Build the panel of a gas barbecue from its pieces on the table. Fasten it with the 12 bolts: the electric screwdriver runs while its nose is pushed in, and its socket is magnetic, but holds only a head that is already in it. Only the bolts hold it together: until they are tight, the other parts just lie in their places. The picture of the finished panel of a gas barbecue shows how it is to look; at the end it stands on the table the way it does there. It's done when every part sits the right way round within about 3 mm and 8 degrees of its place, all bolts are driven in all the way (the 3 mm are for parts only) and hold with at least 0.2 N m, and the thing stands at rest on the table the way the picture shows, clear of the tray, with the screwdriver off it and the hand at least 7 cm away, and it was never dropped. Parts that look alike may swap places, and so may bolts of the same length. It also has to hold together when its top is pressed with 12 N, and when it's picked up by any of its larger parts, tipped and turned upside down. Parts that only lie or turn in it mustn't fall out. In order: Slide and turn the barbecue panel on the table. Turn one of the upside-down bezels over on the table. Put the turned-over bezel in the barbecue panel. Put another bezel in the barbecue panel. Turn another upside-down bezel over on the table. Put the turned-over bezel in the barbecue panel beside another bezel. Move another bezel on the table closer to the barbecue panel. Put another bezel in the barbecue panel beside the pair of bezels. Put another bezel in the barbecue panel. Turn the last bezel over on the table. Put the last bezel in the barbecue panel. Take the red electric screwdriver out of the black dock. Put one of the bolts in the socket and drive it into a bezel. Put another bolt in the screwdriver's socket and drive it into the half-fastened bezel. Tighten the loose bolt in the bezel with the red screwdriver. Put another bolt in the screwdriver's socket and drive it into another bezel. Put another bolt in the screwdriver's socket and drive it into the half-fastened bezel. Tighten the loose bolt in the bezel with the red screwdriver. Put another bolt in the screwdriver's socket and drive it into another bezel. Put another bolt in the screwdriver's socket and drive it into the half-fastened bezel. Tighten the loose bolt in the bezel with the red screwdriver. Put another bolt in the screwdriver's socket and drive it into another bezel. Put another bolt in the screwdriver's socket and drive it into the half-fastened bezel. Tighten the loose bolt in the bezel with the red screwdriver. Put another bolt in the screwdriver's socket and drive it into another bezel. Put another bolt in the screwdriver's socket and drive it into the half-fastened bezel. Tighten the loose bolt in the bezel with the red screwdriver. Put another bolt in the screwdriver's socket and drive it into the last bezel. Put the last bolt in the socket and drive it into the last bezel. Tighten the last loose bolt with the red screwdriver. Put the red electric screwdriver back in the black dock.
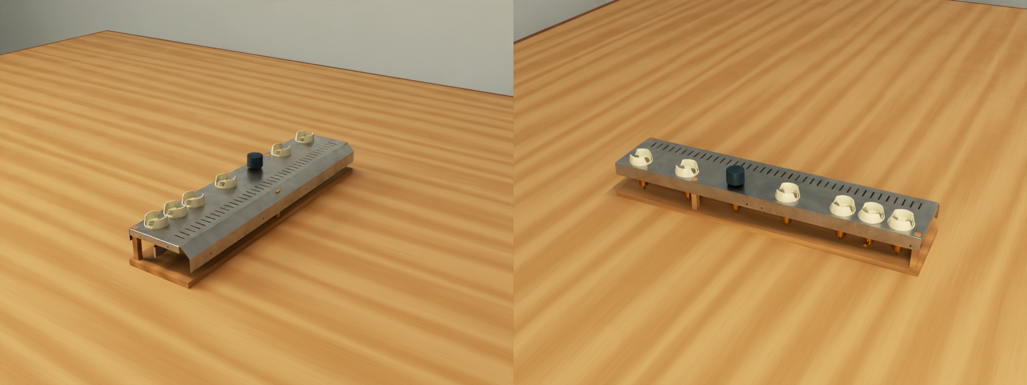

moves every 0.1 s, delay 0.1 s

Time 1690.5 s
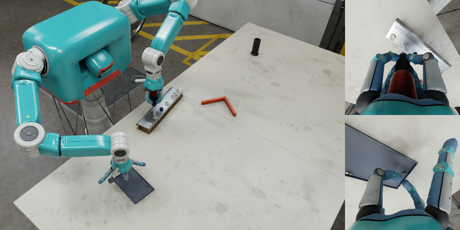C544 R454767439493599513454486588005t500491611i592500612m500509611r408500612e387701426 L484734514498600496422501563022t500519621i518500622m500483621r482500621e514645572

hold
hold
hold
hold
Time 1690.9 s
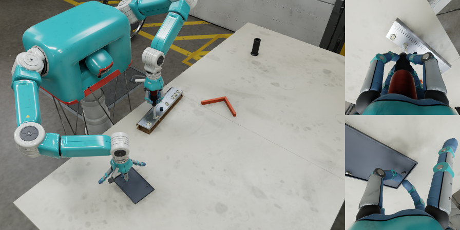C544 R454767439493599513454486588005t500491611i592500612m500509611r408500612e387701426 L484734514498600496422501563022t500519621i518500622m500483621r482500621e514645572

hold
hold
hold
hold
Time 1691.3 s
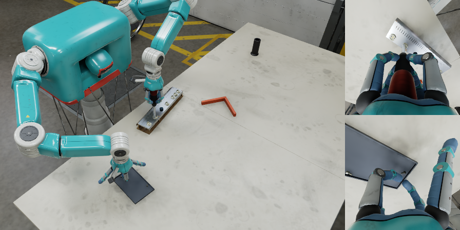C544 R454767439493599513454486588005t500491611i592500612m500509611r408500612e387701426 L484734514498600496422501563022t500519621i518500622m500483621r482500621e514645572

hold
hold
hold
hold
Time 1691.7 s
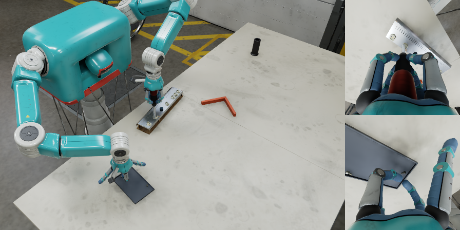C544 R454767439493599513454486588005t500491611i592500612m500509611r408500612e387701426 L484734514498600496422501563022t500519621i518500622m500483621r482500621e514645572

hold
hold
hold
hold
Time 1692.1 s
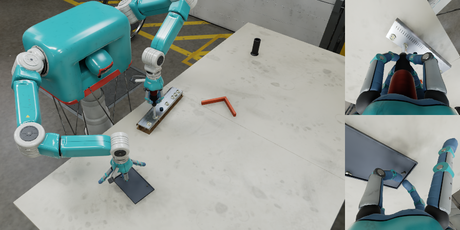C544 R454767439493599513454486588005t500491611i592500612m500509611r408500612e387701426 L484734514498600496422501563022t500519621i518500622m500483621r482500621e514645572

hold
hold
hold
hold
